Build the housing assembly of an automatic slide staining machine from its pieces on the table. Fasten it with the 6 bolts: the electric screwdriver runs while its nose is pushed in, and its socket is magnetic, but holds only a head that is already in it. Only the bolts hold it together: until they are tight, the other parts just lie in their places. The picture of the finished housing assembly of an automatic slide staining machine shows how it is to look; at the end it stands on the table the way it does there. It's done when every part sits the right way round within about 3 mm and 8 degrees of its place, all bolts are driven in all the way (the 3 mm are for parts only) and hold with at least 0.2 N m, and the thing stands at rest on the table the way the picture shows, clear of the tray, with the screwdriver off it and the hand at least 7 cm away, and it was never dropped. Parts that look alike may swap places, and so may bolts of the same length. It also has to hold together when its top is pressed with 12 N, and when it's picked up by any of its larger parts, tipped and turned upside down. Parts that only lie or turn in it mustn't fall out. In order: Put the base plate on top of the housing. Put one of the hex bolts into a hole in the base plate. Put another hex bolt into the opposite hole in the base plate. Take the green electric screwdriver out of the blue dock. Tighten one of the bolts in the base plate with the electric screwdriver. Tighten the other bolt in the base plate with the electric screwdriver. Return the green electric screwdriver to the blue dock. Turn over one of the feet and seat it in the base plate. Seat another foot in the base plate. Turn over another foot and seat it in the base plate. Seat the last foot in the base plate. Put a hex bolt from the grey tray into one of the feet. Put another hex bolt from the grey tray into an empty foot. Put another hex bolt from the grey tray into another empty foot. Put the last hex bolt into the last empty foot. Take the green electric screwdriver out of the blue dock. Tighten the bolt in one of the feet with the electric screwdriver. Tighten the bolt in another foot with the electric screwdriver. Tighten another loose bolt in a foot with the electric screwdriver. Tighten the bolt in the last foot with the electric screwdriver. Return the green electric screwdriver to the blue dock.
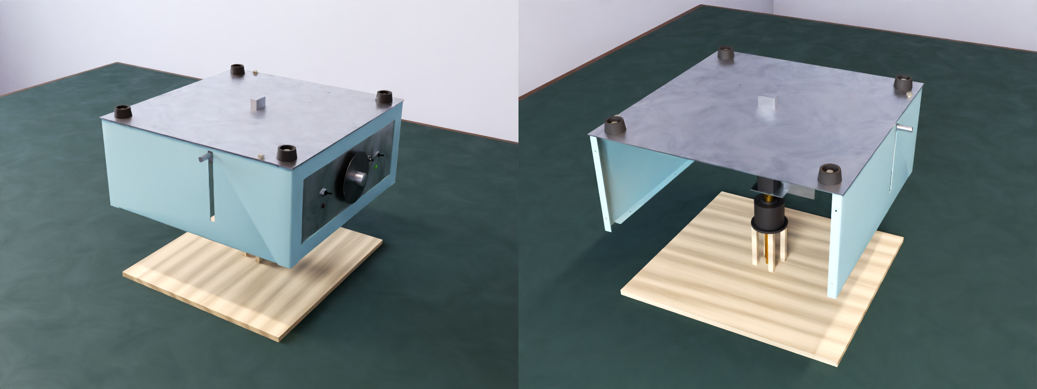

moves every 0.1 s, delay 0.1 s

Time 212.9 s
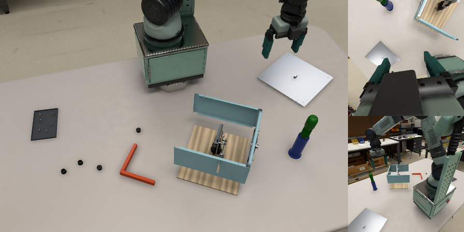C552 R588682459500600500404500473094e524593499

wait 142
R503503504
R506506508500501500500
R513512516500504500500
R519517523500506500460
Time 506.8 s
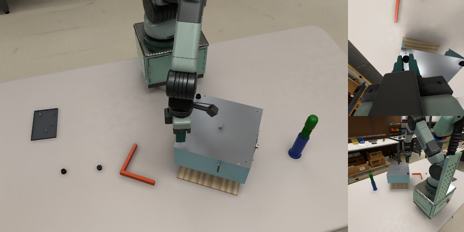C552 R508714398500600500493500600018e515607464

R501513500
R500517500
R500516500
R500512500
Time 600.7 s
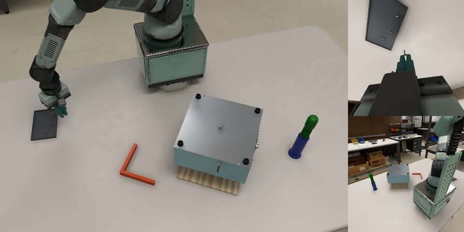C552 R400749449504600495567501574005e443626461

R554483477493483490500
R555482477493482488500
R553483479493483487500
R553483478494483486500
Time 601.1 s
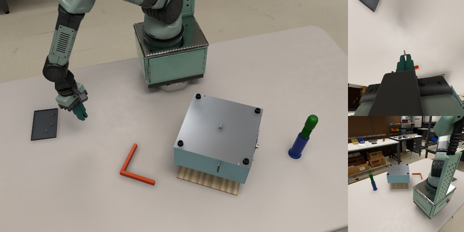C552 R423742439521597489547500588005e449617465

R552483478494483485500
R554482478495482484500
R553481480496483483500
R554480480497483483500
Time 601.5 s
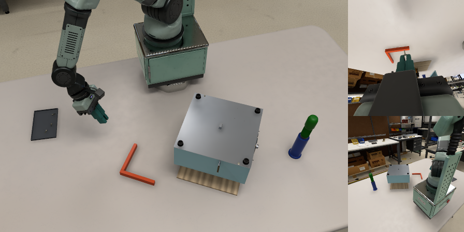C552 R445735431543590490523500597005e452614466

R553481480498485484500
R554482481498486484500
R554482481499487484500
R552483482500488484500
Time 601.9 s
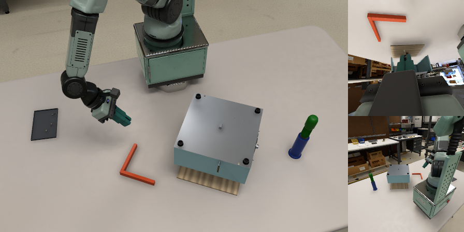C552 R467727423563577499502500600005e455615463

R551482481501490486500
R551482481501493487500
R551482481501496488500
R550483481501498489500
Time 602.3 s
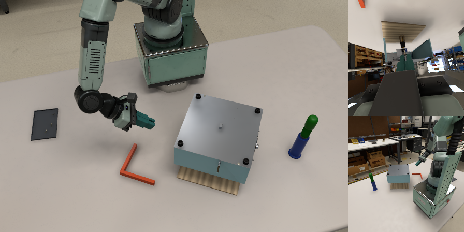C552 R488720415577563509489500599005e459618457

R546484482501499492500
R540485483501499494500
R530489488
R518493492
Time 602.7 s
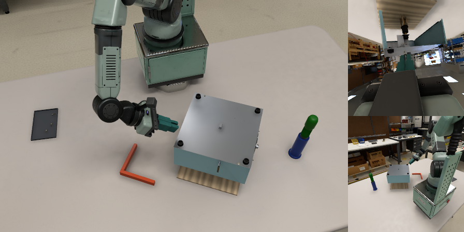C552 R506713408583555512486499599005e465619454

R508496496500501499500
R502499499
hold
hold
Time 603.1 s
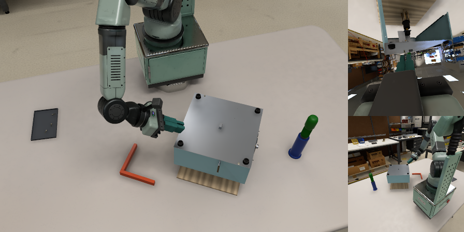C552 R509712406584554511487499599005e466619453

hold
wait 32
R501500498
R501501495
R503502489
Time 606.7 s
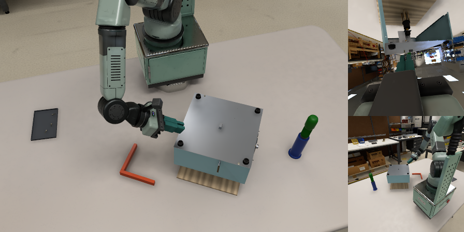C552 R509712406583554511487500599005e466619453

R504503485
R504504484499500500500
R503505486
R502506491
